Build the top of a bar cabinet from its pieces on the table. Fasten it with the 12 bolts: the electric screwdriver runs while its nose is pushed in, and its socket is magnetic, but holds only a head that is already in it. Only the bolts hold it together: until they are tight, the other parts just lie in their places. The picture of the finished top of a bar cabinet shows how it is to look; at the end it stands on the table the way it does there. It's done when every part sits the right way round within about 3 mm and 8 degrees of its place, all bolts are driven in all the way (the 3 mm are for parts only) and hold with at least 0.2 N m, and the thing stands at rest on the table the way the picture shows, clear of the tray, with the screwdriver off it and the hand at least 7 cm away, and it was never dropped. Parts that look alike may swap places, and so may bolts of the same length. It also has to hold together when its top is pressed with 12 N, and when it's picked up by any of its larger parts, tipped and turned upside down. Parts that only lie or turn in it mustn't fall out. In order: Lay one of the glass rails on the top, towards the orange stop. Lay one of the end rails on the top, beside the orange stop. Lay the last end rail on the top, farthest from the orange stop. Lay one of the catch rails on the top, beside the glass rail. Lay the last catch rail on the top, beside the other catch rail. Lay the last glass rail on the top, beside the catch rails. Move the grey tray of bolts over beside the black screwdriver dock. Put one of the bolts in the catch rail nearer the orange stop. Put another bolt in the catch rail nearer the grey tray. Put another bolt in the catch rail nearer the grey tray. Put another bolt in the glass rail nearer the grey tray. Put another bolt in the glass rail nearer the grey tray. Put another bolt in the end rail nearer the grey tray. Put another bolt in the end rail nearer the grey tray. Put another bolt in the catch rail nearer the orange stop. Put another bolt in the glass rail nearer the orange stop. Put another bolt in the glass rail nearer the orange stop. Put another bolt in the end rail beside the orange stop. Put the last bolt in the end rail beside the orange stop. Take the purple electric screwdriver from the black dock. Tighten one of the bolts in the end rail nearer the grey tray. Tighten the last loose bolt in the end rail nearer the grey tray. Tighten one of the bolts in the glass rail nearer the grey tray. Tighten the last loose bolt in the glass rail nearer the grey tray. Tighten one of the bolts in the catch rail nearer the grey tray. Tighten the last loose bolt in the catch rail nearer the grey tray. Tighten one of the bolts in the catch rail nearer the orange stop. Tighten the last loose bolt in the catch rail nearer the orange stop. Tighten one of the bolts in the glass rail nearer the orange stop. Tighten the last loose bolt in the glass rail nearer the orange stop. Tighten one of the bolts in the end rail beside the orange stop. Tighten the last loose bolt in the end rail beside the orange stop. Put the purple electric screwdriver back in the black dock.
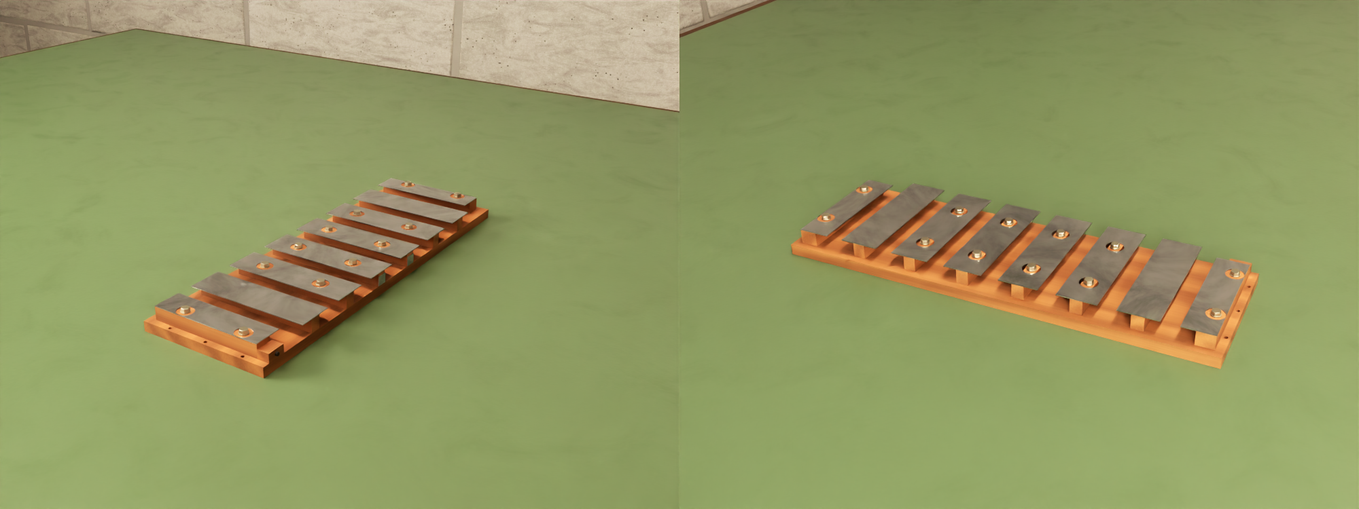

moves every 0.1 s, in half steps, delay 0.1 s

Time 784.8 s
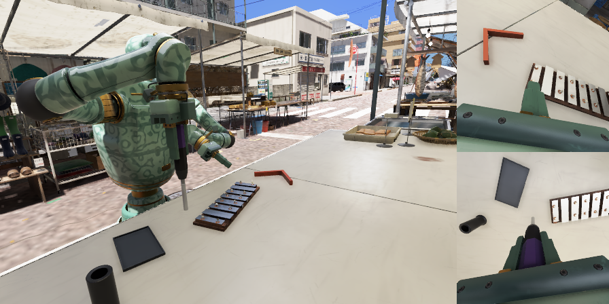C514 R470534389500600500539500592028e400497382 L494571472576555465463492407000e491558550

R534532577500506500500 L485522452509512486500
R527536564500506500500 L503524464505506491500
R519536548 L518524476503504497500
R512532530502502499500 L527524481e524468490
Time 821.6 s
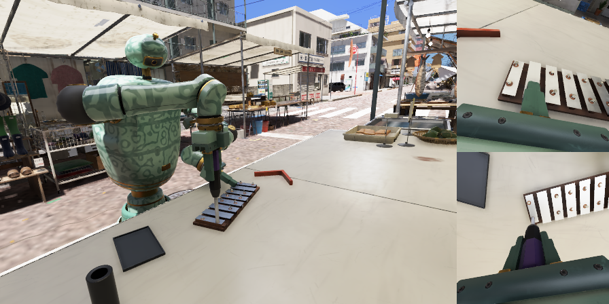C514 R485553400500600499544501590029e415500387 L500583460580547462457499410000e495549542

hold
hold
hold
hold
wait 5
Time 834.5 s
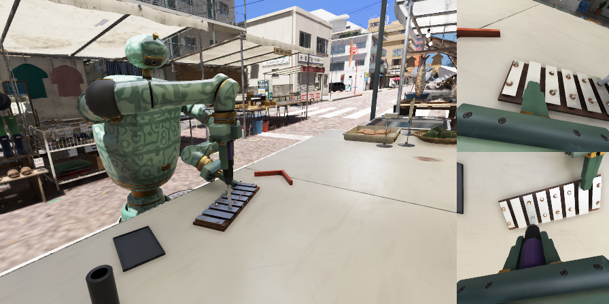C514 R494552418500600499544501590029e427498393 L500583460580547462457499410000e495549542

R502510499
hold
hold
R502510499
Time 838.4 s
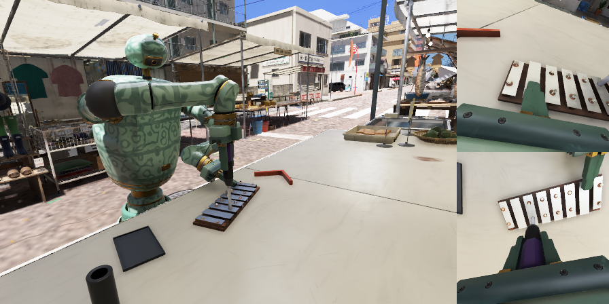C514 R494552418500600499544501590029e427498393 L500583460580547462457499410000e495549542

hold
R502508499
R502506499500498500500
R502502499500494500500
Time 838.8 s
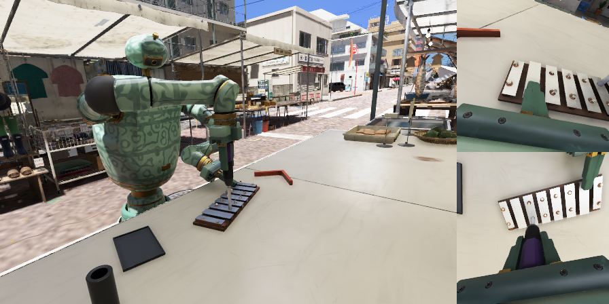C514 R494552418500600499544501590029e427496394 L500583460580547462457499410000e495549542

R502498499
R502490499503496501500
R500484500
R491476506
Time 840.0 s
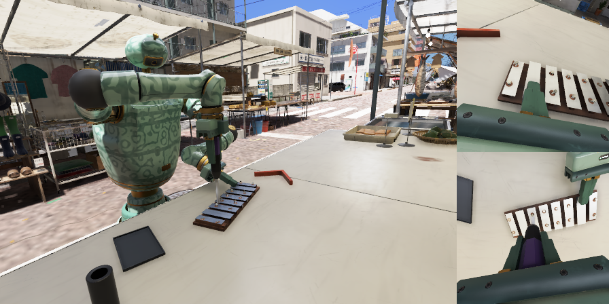C514 R485548423500600500544500590029e421492390 L500583460580547462457499410000e495549542

hold
hold
hold
hold
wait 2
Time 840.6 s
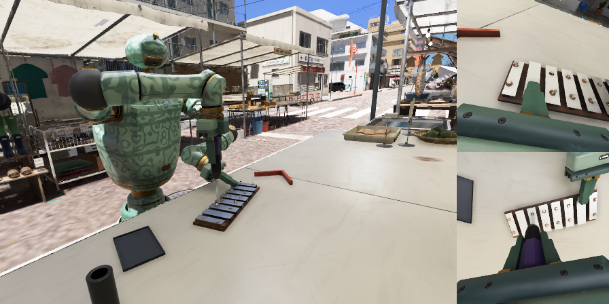C514 R485548422500600500544500590029e421492391 L500583460580547462457499410000e495549542

hold
hold
hold
hold
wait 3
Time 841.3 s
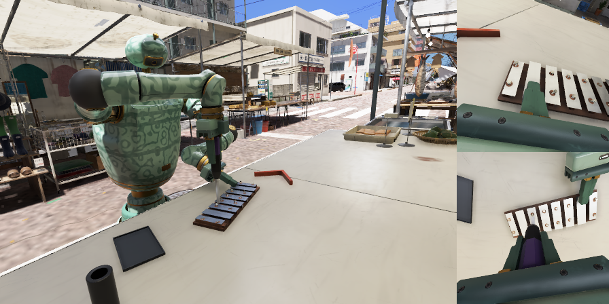C514 R485548422500600500544500590029e421492391 L500583460580547462457499410000e495549542

hold
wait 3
R500500500
R496500501
R494500502
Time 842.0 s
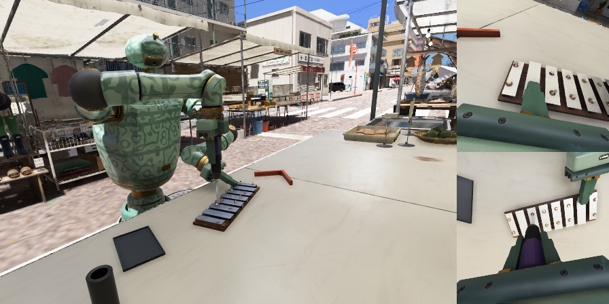C514 R485548423500600500544500590029e420492390 L500583460580547462457499410000e495549542

R494500502
R496502501
hold
hold
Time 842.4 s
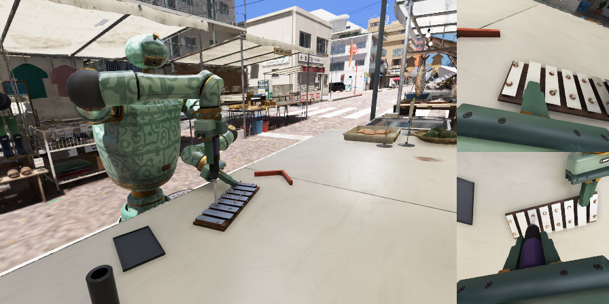C514 R484548423500600500544500590029e420492390 L500583460580547462457499410000e495549542

hold
hold
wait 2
R501504502
R501508502
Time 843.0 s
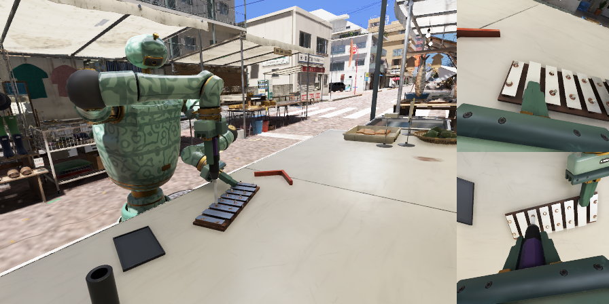C514 R484549423500600500544500590029e420492390 L500583460580547462457499410000e495549542

R502510499
R502510499
R502510499
R502510499
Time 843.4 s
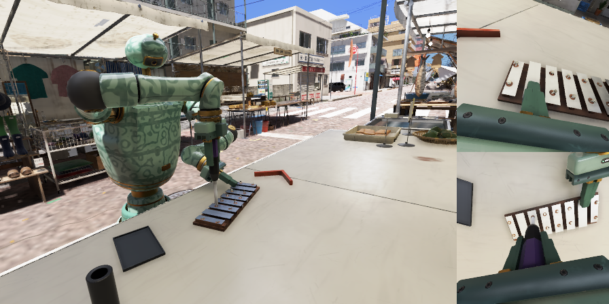C514 R484550423499600500544500590029e420493390 L500583460580547462457499410000e495549542

R500508500
R500508500
R500508500
R500508500
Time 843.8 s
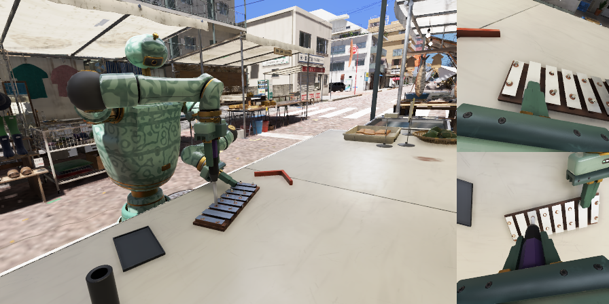C514 R483551424499600500544500590029e420493390 L500583460580547462457499410000e495549542

R500508500
R500510500
hold
hold
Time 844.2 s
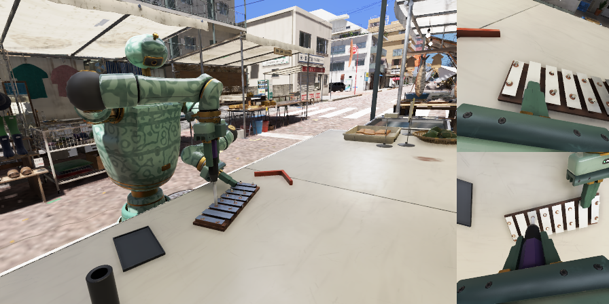C514 R483551424500600499544501590029e420493390 L500583460580547462457499410000e495549542

R502508499
hold
R502510499
hold
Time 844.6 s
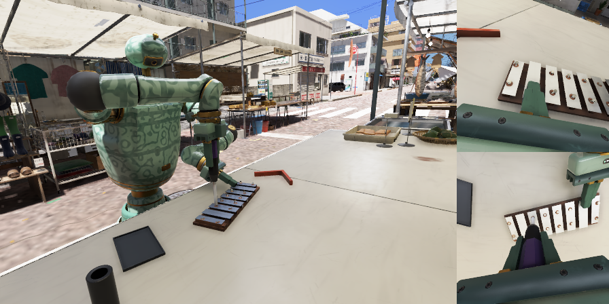C514 R483551424500600499544501590029e420493390 L500583460580547462457499410000e495549542

hold
hold
hold
hold
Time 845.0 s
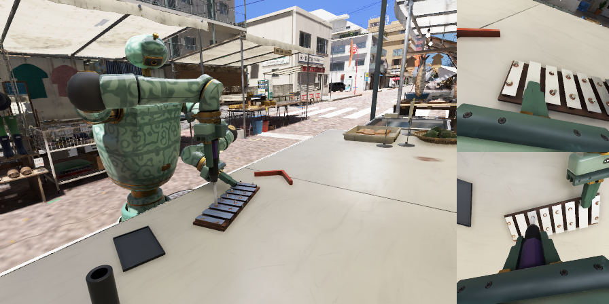C514 R483551424500600499544501590029e420493390 L500583460580547462457499410000e495549542

hold
R502510499
hold
hold
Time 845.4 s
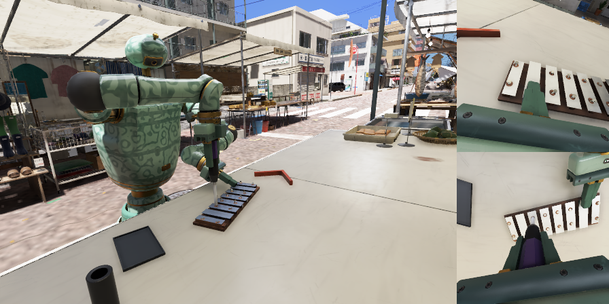C514 R483551424500600499544501590029e420494390 L500583460580547462457499410000e495549542

hold
hold
hold
R502510499
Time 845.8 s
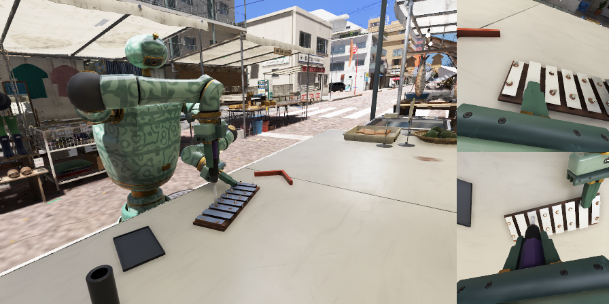C514 R483551424500600499544501590029e420494390 L500583460580547462457499410000e495549542

hold
hold
hold
hold
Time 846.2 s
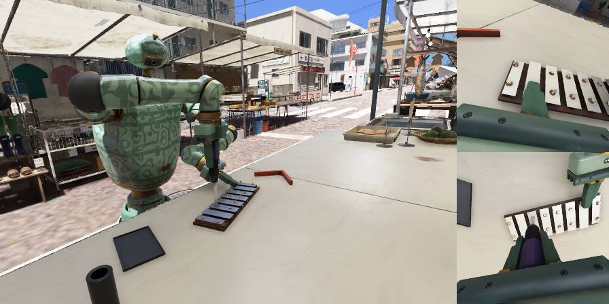C514 R483552424499600500544501590029e420494390 L500583460580547462457499410000e495549542

hold
hold
hold
R502510499
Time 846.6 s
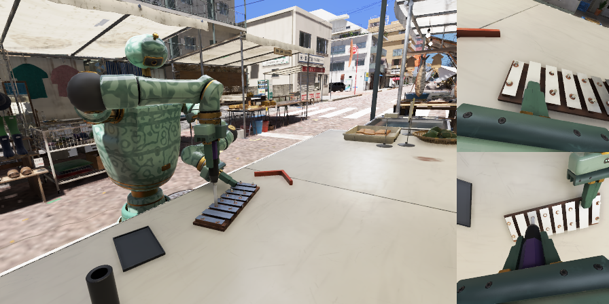C514 R483552424499600499544501590029e420494390 L500583460580547462457499410000e495549542

hold
hold
hold
hold
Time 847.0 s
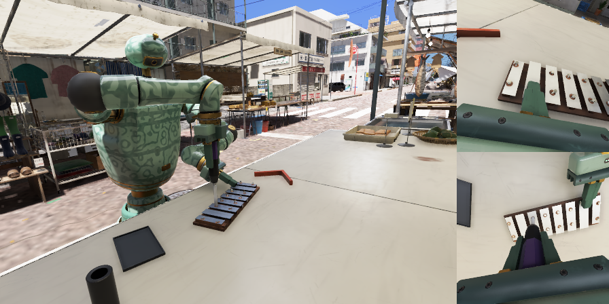C514 R483552424499600500544501590029e420494390 L500583460580547462457499410000e495549542

hold
hold
hold
R502510499
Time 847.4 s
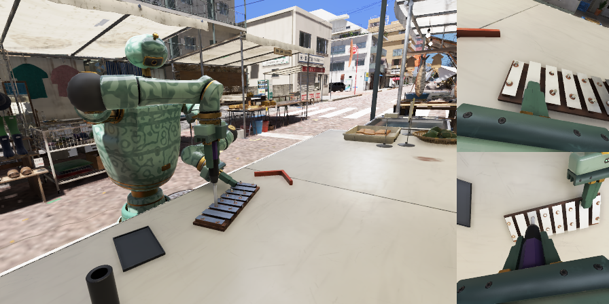C514 R483552424499600500544501590029e420494390 L500583460580547462457499410000e495549542

hold
hold
hold
hold
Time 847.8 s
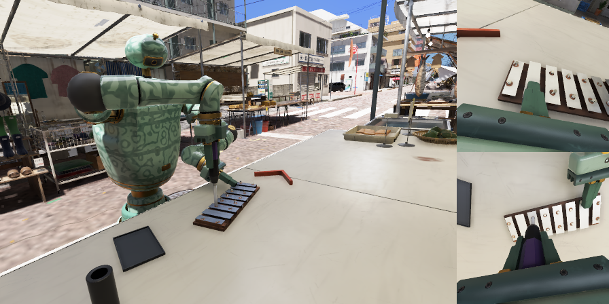C514 R483552424499600500544501590029e420494390 L500583460580547462457499410000e495549542

hold
hold
R502510499
hold
